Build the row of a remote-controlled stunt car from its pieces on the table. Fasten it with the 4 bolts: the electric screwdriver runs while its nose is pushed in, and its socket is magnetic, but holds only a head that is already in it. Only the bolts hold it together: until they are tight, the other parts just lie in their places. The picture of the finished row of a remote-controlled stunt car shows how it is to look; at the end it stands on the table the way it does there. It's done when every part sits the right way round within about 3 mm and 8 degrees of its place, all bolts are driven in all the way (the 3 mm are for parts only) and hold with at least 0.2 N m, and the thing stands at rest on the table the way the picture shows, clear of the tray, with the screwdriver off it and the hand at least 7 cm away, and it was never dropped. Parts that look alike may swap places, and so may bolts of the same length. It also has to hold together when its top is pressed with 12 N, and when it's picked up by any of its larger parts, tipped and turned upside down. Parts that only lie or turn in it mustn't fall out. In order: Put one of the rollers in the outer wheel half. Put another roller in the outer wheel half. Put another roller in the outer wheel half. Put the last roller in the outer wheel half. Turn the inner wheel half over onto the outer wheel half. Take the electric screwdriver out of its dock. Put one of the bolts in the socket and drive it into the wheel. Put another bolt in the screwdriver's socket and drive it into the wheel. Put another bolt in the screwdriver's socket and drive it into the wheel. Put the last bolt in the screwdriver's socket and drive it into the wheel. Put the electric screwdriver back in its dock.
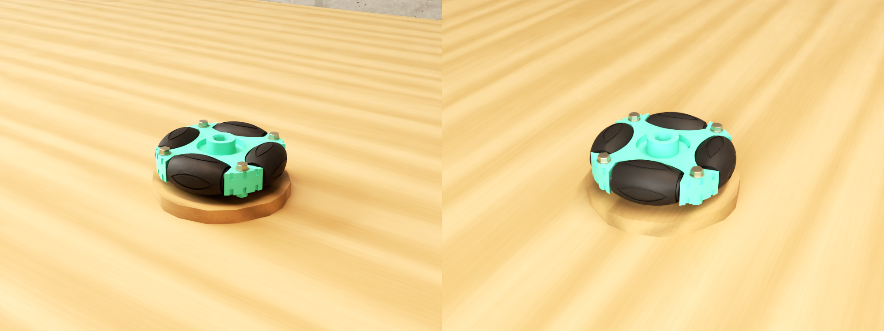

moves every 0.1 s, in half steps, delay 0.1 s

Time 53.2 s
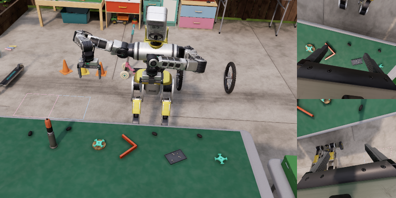C538 R421739603500600500400500504110e397703668 L515746582500600500600500496110e585705597

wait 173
R499500502 L497500501 B501500496
R494500506500502500500 L493500500500502500500 B502500490
R488500514500504500500 L486500501500504500500 B503500483
R485500519500506500500 L481500501500506500500 B504500476
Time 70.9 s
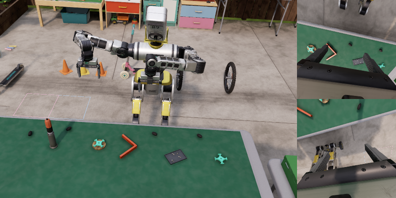C538 R419739606500600500400500507110e396704670 L512746582500600500600500493110e583705596

R485500522500506500500 L480500502500506500500 B505500469
R485500522500506500500 L479500504500506500500 B506500463
R487500523500506500500 L479500504500506500500 B507500457
R487502523500504500500 L481500505500506500500 B509499451
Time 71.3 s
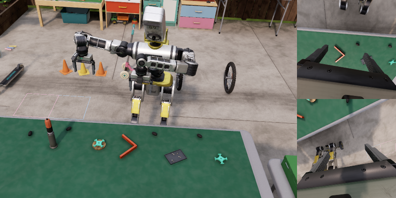C538 R408738619500600499402501522110e394711682 L497746582500600500598500479110e570705589

R490502522502504501500 L483500506500504500500 B510499446
R491520525510506499500e503494518 L483500506500504500500 B510499441
R499566538533504491500e504488514 L485500505500504500500 B511500437
R503554532527502493500 L487500506500504500500 B511500432
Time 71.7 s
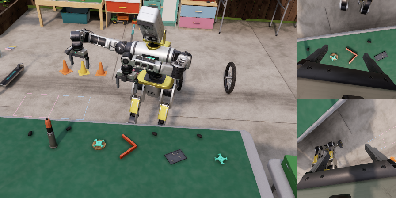C538 R397742641502600505409500541110e394716702 L476746586500600500591500459110e550704580

R502512513511500502500 L488502505500504500500 B512499428
R502490508 L491500508499504502500 B513499425
R500494507502498504500e504486505 L491500508499504502500 B513499423
R499494502 L493500505 B514499421
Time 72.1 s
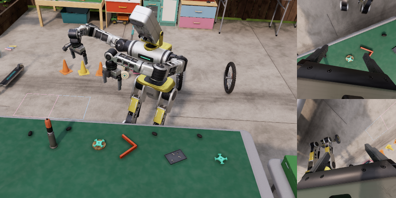C538 R392746669506599513420497561110e402715725 L453746596500600499578500437110e523704573

R499492502501500503500e505484503 L495498504500502500500 B514499419
R499492502 L495500504 B514499418
R502492501499498502500 L497500505500502500500 B514499418
R500494500e505490503 B514499418
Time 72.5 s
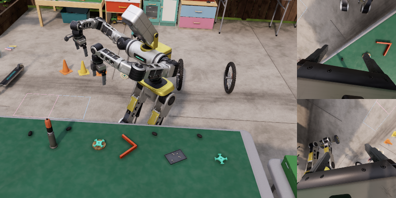C538 R391745696507599512438495578110e416712749 L431746611500600500558500419110e494704571

R500498500 B514499418
B514499419
R500502500 L501500498 B514499421
R498506499 L502500497500498500500 B513499424
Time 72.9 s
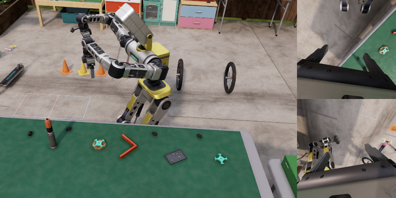C538 R398744723510599510459495591110e435710767 L415746631500600500535500406110e465704577

R498508499499502497500e494514499 L502500492 B512499427
R500510500 L502500492500498500500 B512499430
R500510500499502497500 L502500492500498500500 B511499434
R498506496497500498500e495514501 L502500489500496500500 B511499439
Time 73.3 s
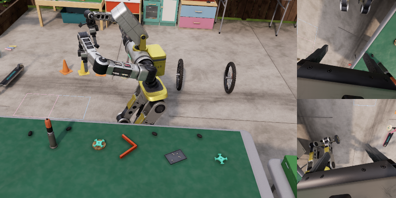C538 R408746745513599506481496598110e455713780 L405746649500600500515500401110e442705586

R498506496496500500500 L502500485500496500500 B510500444
R495504497497502501500 L500500484500496500500 B509500448
R472442489493500528500e498502499 L502500485500496500500 B508500454
R467432486495496532500e498488499 L502500485500496500500 B507500460
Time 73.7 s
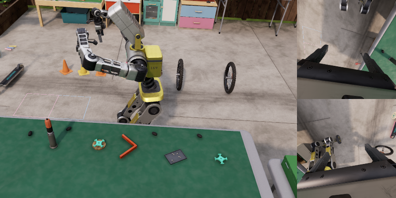C538 R418742759505600500500500600110e475716787 L400746664500600500500500400110e423705597

R479474484500494512500e495474497 L501498482500494500500 B506500466
R479500484500494500500e490472494 L498500483500494500500 B504500472
R479502484498494499500 L497502482500494500500 B503499479
R481498485500494500500e489470491 L499500481500494500500 B502499486
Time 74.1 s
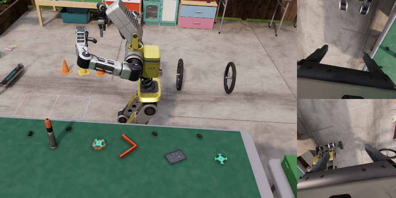C538 R420739763500600499505501600110e482711788 L398746669500600500495499400110e416704600

R479498484502494501500 L499498478500494500500 B502500493
R477502480500494500500 L498500476500494500500 B501501500
R477500480500494500500e484474491 L498500476500494500500 B501500506
R480498482499494502500 L500500477500494500500 B502500513
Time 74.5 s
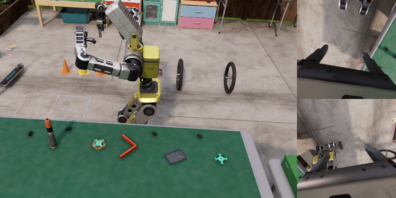C538 R416739760500600500501500600110e481703786 L397746665500600500499500400110e414705598

R479500484499494502500 L499500481500494500500 B504500521
R477500480500494500500 L499500478500494500500 B505500528
R478500478500494500500 L500502477500494500500 B506500534
R481500480500494500500 L503500479500494500500 B507500540
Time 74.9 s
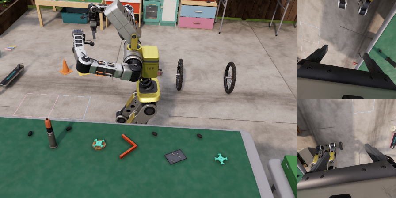C538 R403739750500600500490500599110e469698782 L396746654499600500511500401110e418705588

R483500481500494500500 L502500480500494500500 B508501546
R484500479500494500500 L502500480500494500500 B510501552
R486500480499496502500 L505500480500496500500 B511500558
R487500483499496502500 L504500481500496500500 B511500563
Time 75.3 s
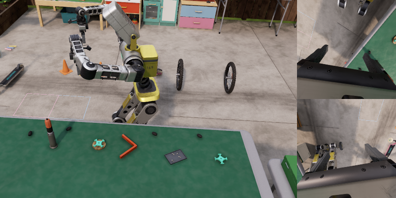C538 R383739729500600500470500596110e445693773 L395746633499600500530500404110e426706573

R491500483500494500500 L504500486500494500500 B511501567
R492500482 L505500487 B512501570
R494500483500496500500e489496491 L507500488501496498500 B513501574
R494500487 L505500491 B514501577
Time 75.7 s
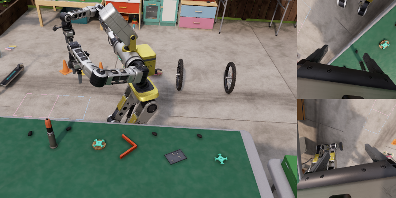C538 R365739699500600500448500586110e416690756 L399746609499600500552500414110e443706557

R495500488500498500500 L505500491500498500500 B514501579
R499500490499498502500 L505500491500498500500 B515501581
R501500491499498502500 L505500496 B515501582
R500500493 L504500498498498499500 B514501582
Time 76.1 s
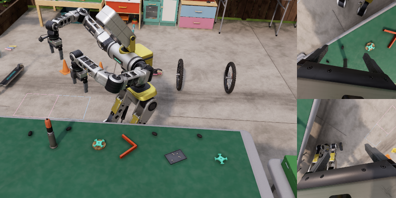C538 R352739661500600500427500569110e387689730 L409746583500600500573500431110e465706544

B514501582
B515501581
B514501580
R499500502 L497500501 B514501578
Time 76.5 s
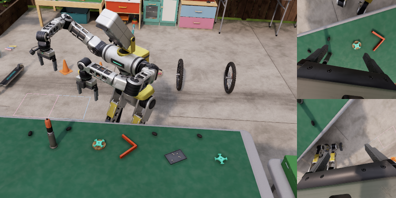C538 R350739623500600500412500548110e366689698 L425746563500600499588499452110e489706538

R500498507 L498500503500502500500 B513501576
R497500510500502500500 L494500503 B513501572
R496500511 L492500502500502500500 B512501568
R495500513500502500500 L491500504500504500500 B512501564
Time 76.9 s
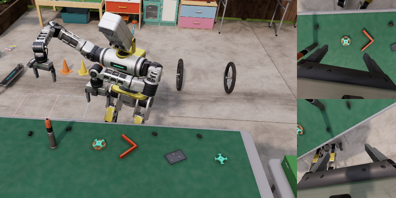C538 R356739590500600500404500527110e355689666 L443746548500600500596500473110e511706539

R494500515500504500500 L488500505500504500500 B511501560
R491500516500504500500 L486500504500504500500 B509500555
R490500517500504500500 L486500504500504500500 B508500549
R489500519498506499500 L484500504500504500500 B508500543
